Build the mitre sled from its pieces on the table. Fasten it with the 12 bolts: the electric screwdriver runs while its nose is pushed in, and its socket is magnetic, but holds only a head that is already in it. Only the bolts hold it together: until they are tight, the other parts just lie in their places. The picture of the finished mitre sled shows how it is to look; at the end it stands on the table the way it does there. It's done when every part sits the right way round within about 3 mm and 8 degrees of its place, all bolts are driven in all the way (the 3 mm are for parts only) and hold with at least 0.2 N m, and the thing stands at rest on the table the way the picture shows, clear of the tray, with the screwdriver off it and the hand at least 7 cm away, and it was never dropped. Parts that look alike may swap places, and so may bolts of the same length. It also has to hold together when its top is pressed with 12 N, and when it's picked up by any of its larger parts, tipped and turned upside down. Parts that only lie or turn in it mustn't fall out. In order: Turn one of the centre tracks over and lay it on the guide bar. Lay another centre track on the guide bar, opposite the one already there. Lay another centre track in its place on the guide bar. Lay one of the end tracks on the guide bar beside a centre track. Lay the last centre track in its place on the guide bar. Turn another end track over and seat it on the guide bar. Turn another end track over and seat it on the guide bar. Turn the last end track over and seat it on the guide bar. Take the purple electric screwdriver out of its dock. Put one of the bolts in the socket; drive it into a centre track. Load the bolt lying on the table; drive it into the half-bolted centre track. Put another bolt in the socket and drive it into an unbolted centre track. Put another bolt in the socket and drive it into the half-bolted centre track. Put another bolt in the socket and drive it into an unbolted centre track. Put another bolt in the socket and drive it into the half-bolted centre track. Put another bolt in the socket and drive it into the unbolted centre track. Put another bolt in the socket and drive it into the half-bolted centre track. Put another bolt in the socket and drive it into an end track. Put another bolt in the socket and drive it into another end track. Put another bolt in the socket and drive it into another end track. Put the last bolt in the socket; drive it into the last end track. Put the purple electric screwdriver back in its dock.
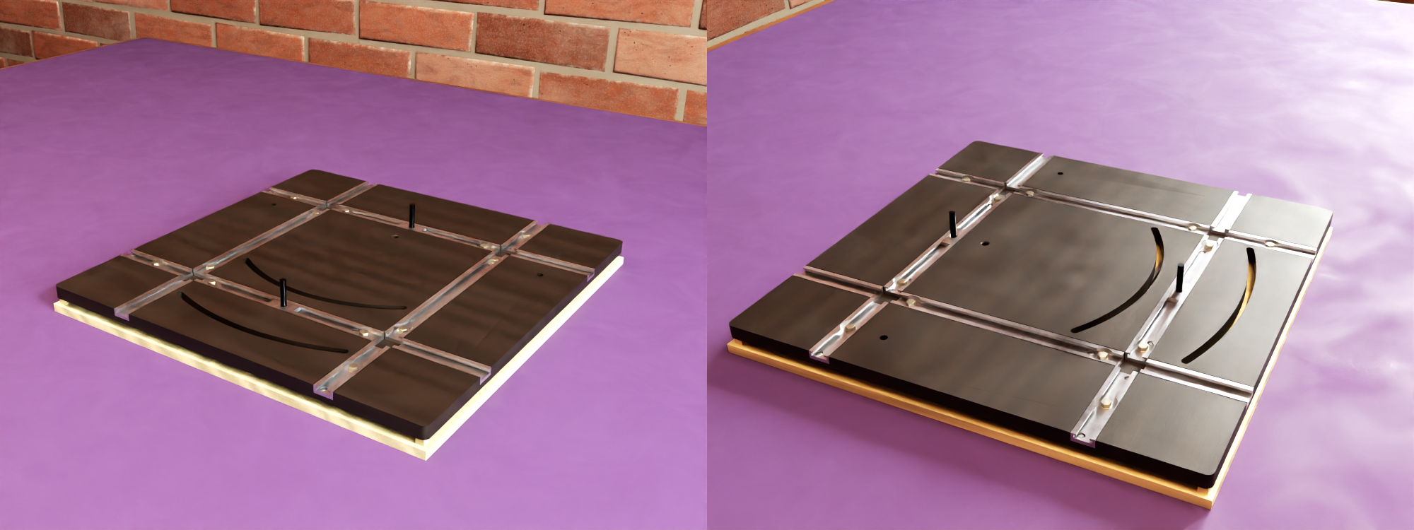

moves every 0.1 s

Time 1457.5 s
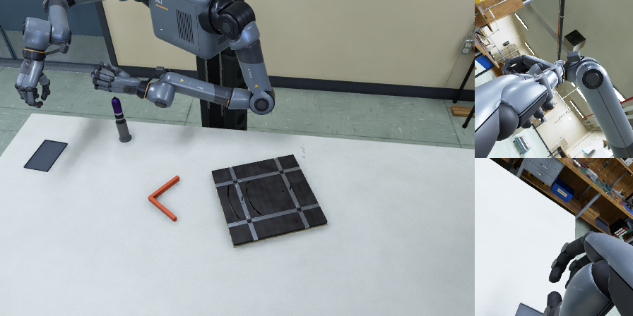C545 R345699507502600499467500406003t517532607i525560609m506544575r487540567e340661620 L388691547430472566562522575000t567405579i527419605m506416610r484421606e525721539

hold
L500500500
hold
hold
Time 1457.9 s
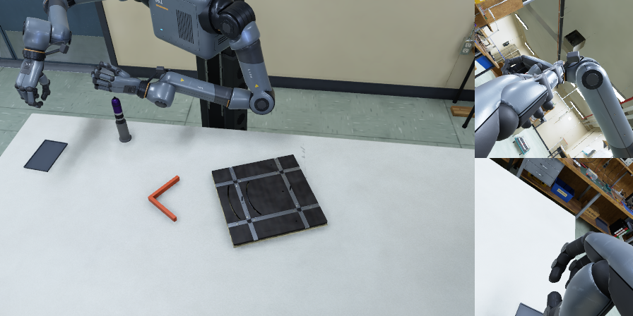C545 R345699507502600499467500406003t517532607i525560609m506544575r487540567e340661620 L388691547430472566562522575000t567405579i527419605m506416610r484421606e525721539

hold
hold
hold
hold
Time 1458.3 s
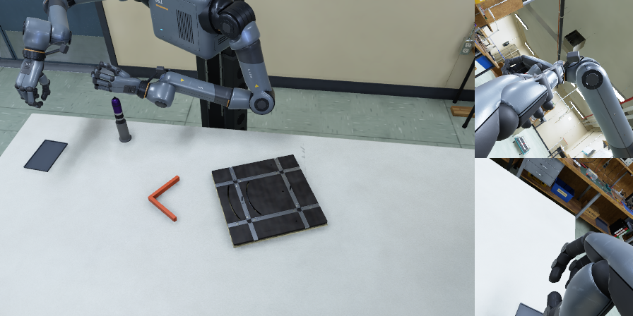C545 R345699507502600499467500406003t517532607i525560609m506544575r487540567e340661620 L388691547430472566562522575000t567405579i527419605m506416610r484421606e525721539

done
